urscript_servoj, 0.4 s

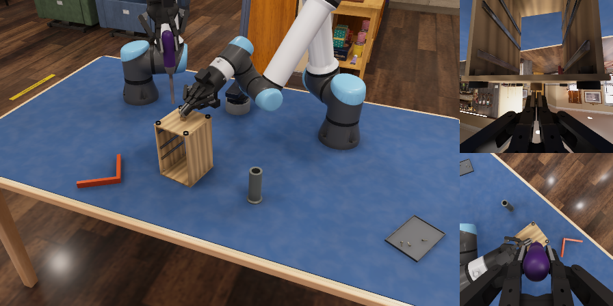R joints 29 -4 87 103 85 -12, 457 -30 442, 26 23 -94, 66 -75 0, 31. L joints 46 15 133 211 113 12, 423 -7 227, 85 -31 -43, 34 94 -1, 2. Camera 1363 506 845, -75 -30 -59, -37 93 0
servoj([0.4981, -0.0725, 1.5241, 1.7922, 1.4916, -0.2105]) # right
rq_move(162) # right
servoj([0.7951, 0.2580, 2.3293, 3.6783, 1.9718, 0.2052]) # left
rq_move(249) # left

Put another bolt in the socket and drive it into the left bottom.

servoj([0.5320, -0.0635, 1.5167, 1.7943, 1.4942, -0.2032]) # right
rq_move(190) # right
servoj([0.7949, 0.2575, 2.3297, 3.6792, 1.9714, 0.2049]) # left
rq_move(255) # left
